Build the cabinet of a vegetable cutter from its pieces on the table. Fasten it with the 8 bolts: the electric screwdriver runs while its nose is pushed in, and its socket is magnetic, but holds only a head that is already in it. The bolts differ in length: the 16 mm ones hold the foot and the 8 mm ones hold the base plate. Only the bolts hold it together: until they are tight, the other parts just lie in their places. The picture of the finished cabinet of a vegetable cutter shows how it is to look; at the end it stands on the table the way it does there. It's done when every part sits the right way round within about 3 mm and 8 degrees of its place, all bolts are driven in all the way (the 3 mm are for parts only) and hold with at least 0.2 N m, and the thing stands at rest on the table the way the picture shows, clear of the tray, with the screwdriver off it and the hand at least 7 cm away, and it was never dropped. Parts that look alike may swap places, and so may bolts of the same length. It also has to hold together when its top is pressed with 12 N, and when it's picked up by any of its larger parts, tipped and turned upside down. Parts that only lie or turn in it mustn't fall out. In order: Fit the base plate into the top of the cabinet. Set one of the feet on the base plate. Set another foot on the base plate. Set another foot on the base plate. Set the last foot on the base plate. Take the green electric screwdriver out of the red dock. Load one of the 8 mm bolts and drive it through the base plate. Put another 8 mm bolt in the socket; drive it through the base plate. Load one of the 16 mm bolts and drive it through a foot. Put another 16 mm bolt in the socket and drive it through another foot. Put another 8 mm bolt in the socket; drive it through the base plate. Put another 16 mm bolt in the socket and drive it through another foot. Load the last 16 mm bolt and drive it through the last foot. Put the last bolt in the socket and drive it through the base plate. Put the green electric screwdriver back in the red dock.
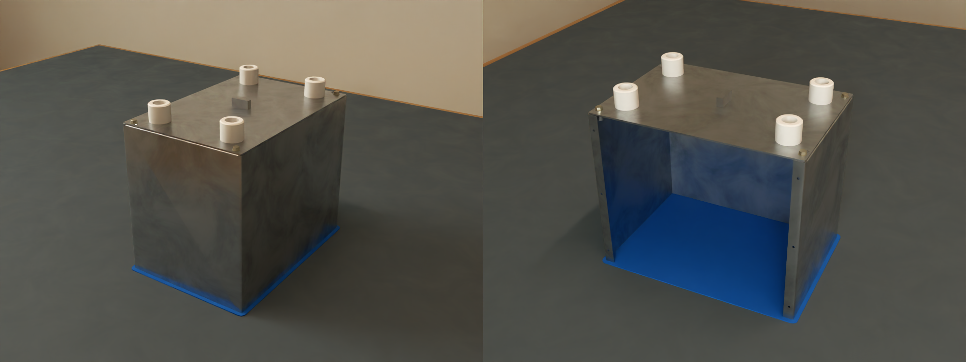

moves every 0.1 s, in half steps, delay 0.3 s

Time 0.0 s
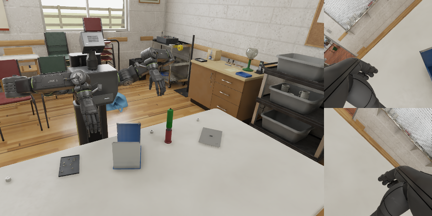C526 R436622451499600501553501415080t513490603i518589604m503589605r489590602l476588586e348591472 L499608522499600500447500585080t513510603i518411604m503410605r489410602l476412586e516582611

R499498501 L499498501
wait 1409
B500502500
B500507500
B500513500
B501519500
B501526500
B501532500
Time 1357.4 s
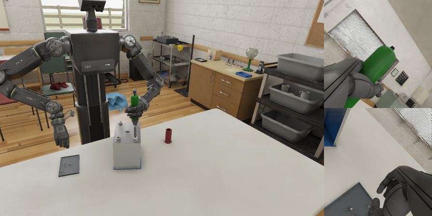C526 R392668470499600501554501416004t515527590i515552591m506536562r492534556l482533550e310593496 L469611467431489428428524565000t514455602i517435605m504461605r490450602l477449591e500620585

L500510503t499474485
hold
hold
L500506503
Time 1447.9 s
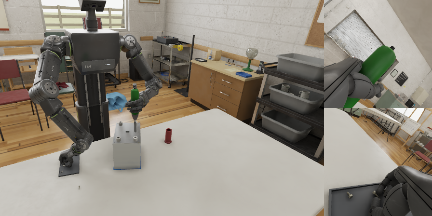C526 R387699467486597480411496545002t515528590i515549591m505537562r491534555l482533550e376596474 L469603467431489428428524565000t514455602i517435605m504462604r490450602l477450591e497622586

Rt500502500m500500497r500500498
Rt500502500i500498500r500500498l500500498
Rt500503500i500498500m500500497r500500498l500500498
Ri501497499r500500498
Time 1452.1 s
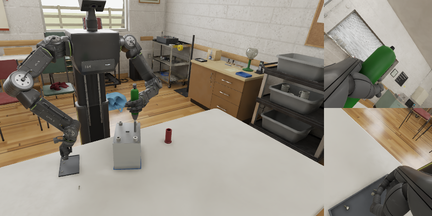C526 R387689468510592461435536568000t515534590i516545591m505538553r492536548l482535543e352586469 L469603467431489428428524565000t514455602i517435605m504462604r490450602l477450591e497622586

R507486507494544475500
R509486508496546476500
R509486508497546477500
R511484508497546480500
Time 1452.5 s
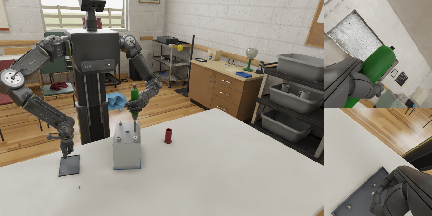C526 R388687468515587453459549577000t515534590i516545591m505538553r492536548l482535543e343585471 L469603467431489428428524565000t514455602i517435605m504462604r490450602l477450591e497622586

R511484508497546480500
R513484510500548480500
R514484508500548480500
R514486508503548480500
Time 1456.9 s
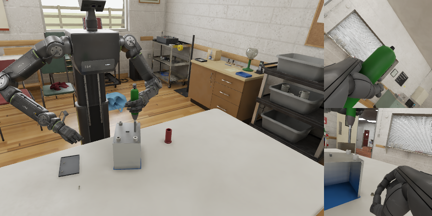C526 R411662476562576519560470426000t515534590i517544591m505538553r492536548l482535543e308602510 L469603467431489428428524565000t514455602i517435605m504462604r490450602l477450591e497622586

R504494504532518464500e512530534 L429478515497510509500
R504494507532518464500 L400470522494514511500
R504494507532516464500 L381462529496516513500
R504494507531514463500 L373460532494518514500
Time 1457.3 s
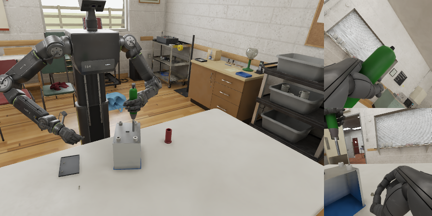C526 R412661477578558524545475414000t515534590i517544591m505538553r492536548l482535543e309606515 L466602468430487430429523567000t514455602i517435605m504462604r490450602l477450591e496622586

R504494504532514462500 L369460531494518514500
R503494503532512462500t501504498 L370466529494520514500
R503496503531510463500 L373474527493520516500
R501496504528508466500 L387486524494520517500
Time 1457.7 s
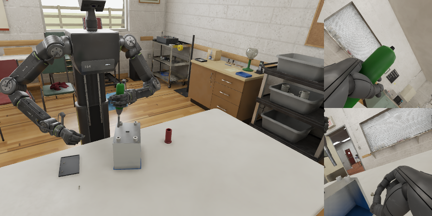C526 R413659478590536524532484407000t515534589i517544591m505538553r492536548l482535543e311611520 L448597472426480436433520571000t514455602i517435605m504462604r490450602l477450591e494623583

R503496503522506472500 L408496519494518514500
R501496504517504480500 L438502512496514510500
L465504507497510506500
R501498504504500496500
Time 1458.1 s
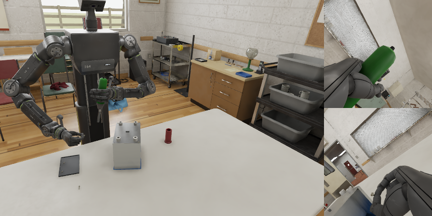C526 R414658477596514523524494403000t515534589i517544591m505538553r492536548l482535543e314614522 L429592476422472444438517577000t514455602i517435605m504462604r490450602l477450591e484627579

L497502503
hold
hold
hold
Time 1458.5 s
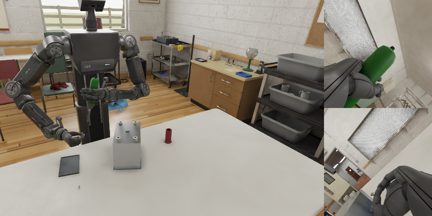C526 R414657477598501522522500402000t515534589i517544591m505538553r492536548l482535543e315615522 L418593477420466451444515581000t514455602i517435605m504462604r490450602l477450591e476631579

hold
Rt501504499 L500498503500500500500
hold
hold
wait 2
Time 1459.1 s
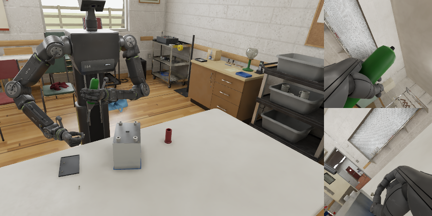C526 R414657478598501522522501402000t515534590i517544591m505538553r492536548l482535543e315615522 L419593477420465451444515581000t514455602i517435605m504462604r490450602l477450591e476631579

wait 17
Rt502503499
hold
hold
Rt501504498i501495497
Ri500495497 L500502503
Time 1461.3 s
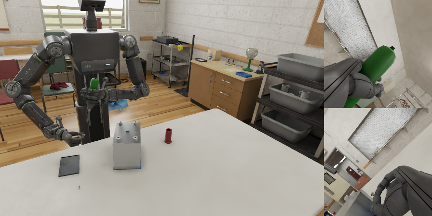C526 R414657478598501522522501402000t515534590i517544591m505538553r492536548l482535543e315615522 L419593477420465451444515581000t514455602i517435605m504462604r490450602l477450591e476631579

R501498504504502499500t499504498i500497499r500500499 L500510503
R501500504507502499500t499504498 L496524501
R500498503499500501500 L500494503e501500499
R500498503496498501500i500496499 L501486504
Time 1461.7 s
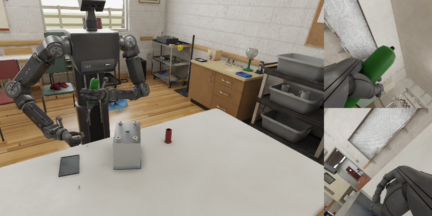C526 R414657478598501522522501402000t517535590i517543590m505538553r492536548l482535543e315615522 L419593477420465451444515581000t514455602i517435605m504462604r490450602l477450591e476631579

Ri500496498
Rt500505497
Rt500505497i501496498
hold
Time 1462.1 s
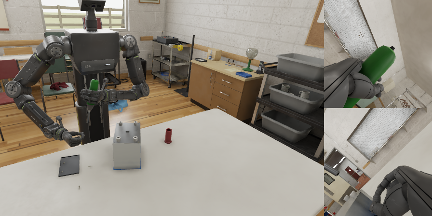C526 R414657478598501522522501402000t516535590i516543591m505538553r492536547l482535543e315615522 L418593477420465451444515581000t514455602i517435605m504462604r490450602l477450591e476631579

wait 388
Rt499503498i500498499m500499501r500500501 L500496503
Rt499498499i499503500m500499505r500497503l500500502 L500494503
R499498501t499493500i499508501m500500507r500498505l501498506 L500488503
R494498500i499508501m500499508r500499507l500498504 L500486503
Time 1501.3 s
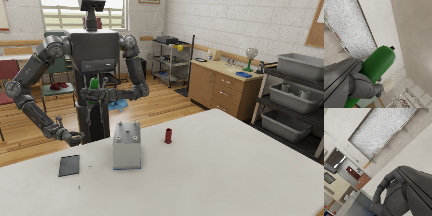C526 R414657478598501522522501402000t516535590i517543591m505538553r492536547l482535543e315615522 L418593477420465451444515581000t514455602i517435605m504462604r490450602l477450591e476631579

R487498499499500504500m500500505l500499502 L500496503e508496494
R479498499497498509500i500501500r500500503l500500501 L500514503e511494497
R470500499494496517500t500494501i499505500m500500501r500500502 L500536503e514494500
R466500497492494526500t499489501i498511500 L501552504
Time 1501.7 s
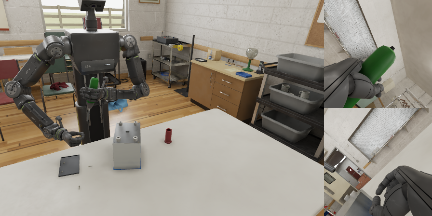C526 R414657478598501522522501402000t515531590i516548591m505537558r492534551l482534547e315615522 L418592477420465451444515581000t514455602i517435605m504462604r490450602l477450591e476630578

R465502499489492537500t499485502i498515500l500500501 L501552504
R465504502488490544500t498483503i498517503l500500501 L501542504
R462510505488488547500t499484508i499518510 L500524503
R460514506488488547500t499485511i499513512l500499501 L500510503
